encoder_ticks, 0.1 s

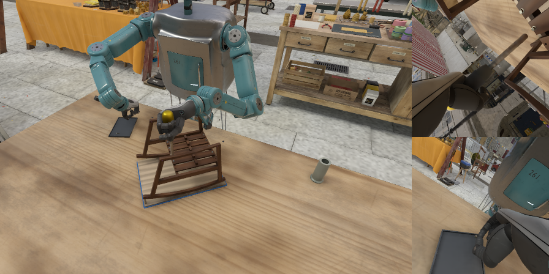R joints 88 17 -96 71 110 -105 -116, 439 -139 26, -7 -19 -98, -100 8 5, 0, tips 18 40 106, 19 53 107, 7 44 68. L joints 45 30 -15 104 27 -37 -77, 706 274 270, 93 36 -2, -36 93 -2, 0, tips 35 -63 103, 20 -36 69, 5 -35 68. Torso joints 217. Base. Camera 1086 590 678, -68 -34 -65, -46 89 1
3050,2244,955,2857,3303,856,727,0,18,40,106,19,53,107,7,44,68,2555,2385,1877,3233,2355,1631,1177,0,35,-63,103,20,-36,69,5,-35,68,217,0,0,2048

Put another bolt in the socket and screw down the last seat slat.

3064,2237,964,2864,3333,845,827,0,18,43,105,19,51,106,7,44,66,2569,2387,1876,3238,2359,1612,1183,0,34,-65,102,21,-46,55,6,-47,57,217,0,0,2048
